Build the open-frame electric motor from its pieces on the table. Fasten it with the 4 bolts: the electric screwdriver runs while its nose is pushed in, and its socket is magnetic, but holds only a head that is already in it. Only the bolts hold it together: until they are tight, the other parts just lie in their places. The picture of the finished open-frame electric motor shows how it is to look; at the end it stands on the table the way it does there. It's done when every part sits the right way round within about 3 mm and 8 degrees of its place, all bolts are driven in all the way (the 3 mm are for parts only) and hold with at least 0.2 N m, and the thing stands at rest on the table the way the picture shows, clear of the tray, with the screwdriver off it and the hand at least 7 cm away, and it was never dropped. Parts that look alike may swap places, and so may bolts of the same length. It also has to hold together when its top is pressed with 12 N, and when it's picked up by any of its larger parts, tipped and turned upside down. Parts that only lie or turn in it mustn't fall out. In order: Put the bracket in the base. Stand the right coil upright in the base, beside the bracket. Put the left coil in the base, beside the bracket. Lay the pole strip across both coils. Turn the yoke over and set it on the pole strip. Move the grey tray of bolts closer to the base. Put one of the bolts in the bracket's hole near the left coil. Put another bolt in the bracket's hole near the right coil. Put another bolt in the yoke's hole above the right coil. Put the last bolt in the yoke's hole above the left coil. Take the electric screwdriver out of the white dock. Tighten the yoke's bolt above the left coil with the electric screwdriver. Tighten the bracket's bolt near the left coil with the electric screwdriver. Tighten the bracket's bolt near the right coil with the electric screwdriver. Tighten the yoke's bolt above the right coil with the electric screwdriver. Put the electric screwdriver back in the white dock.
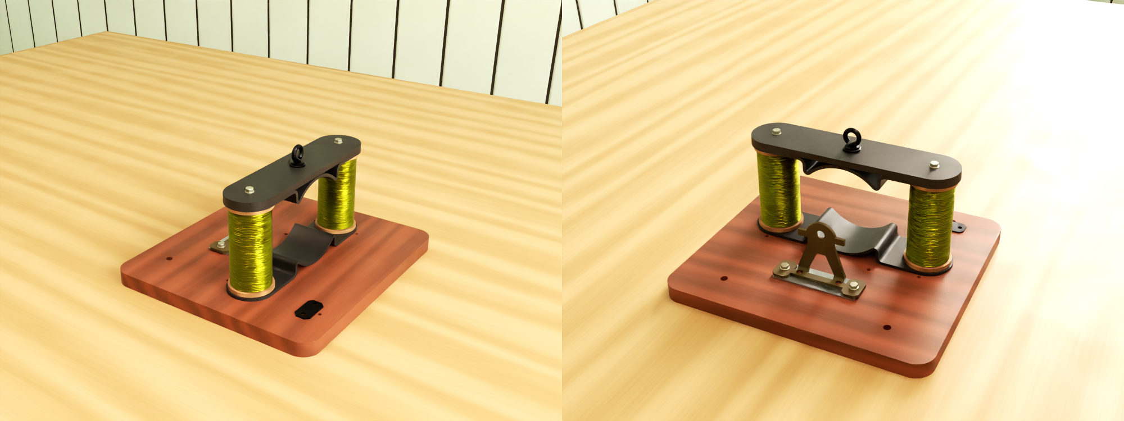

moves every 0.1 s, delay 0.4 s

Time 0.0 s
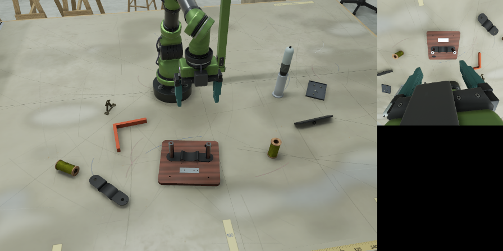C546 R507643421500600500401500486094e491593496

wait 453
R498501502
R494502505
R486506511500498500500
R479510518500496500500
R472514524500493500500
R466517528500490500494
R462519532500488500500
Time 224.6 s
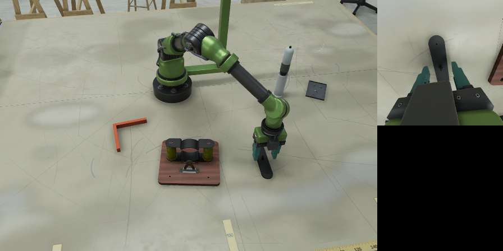C546 R567713425500600500401500490056e510621466

R500505500
hold
R500501500
R500500500500500500460
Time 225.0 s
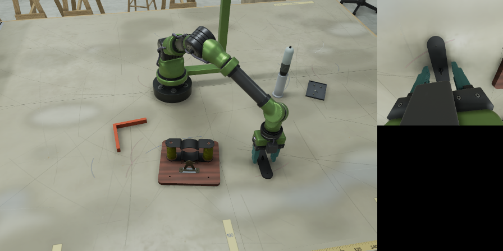C546 R567718425500600500400500492056e511623465

R500500500500500500460
R500500500500500500460
hold
R500500500
R500500500500500500460
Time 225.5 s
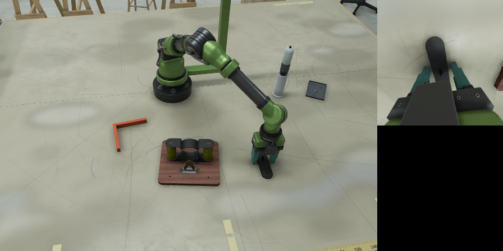C546 R567719425500600500400500492056e511624464

R500500500500500500490
R500500500500500500490
R500500500500500500490
hold
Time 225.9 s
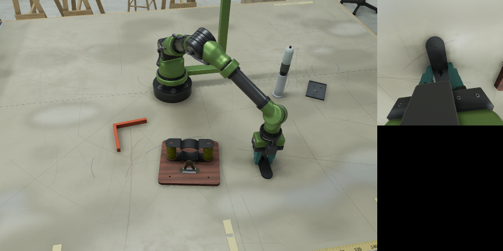C546 R567719425500600500400500492039e511624464

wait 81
R500496500
R500491500
R498482500500497500500e493493502
R495472500500492500500
R484465501500485500500
R473462501501478500500
R463464501501473500500
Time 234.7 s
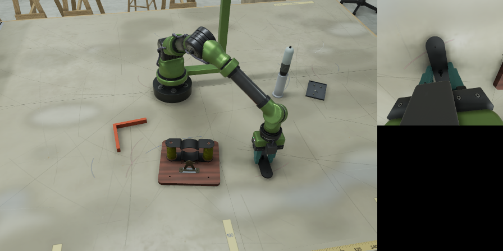C546 R567717425500600500400500492039e511623465

R457468501500470500500
R453473502500470500500
R451476502501470501500
R450479502501470501500e466484518
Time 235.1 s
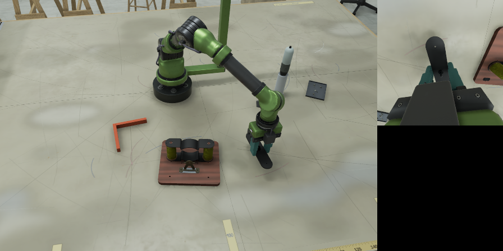C546 R558701426501600500406501466039e499612470

R449481502501469500500
R448485502500470500500
R448490502500470500500
R452498502501472500500
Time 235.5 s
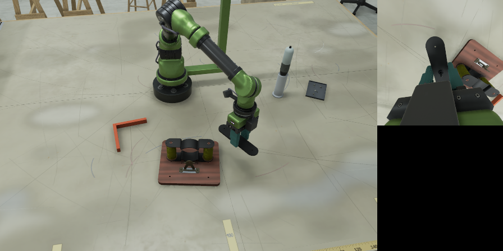C546 R538690427500600500430500428039e484603478

R458506502501475500500
R469514502500480500500
R480520501500487500500
R491518501500493500500
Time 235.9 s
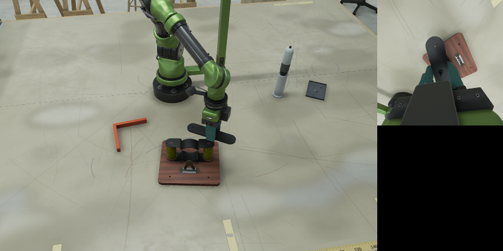C546 R515685428501600500469500405039e473598487

R497513501
R500507500
hold
hold
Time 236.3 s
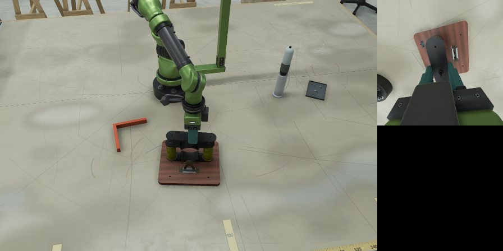C546 R504690428501600500493501400039e468598488

hold
hold
hold
hold
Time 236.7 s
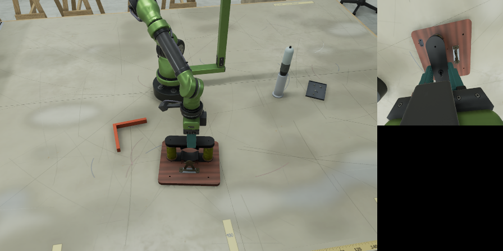C546 R504694429501600500495501400039e468599486

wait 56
R499501500
R499503500
R500503500
R501502500
R501501500
R500501500
R500502500
hold
